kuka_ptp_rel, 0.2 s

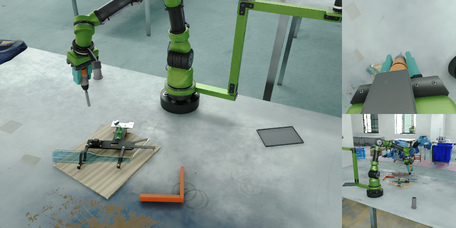R joints -2 9 -38 105 -34 74 57, 288 -259 219, -10 -30 -95, -96 28 1, 35. Camera 1054 430 787, -73 -33 -60, -41 91 0

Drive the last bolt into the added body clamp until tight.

PTP_REL {A1 -4.55, A2 5.44, A3 -1.12, A4 -4.56, A5 3.29, A6 1.90, A7 3.04}
GRIP(25.2)
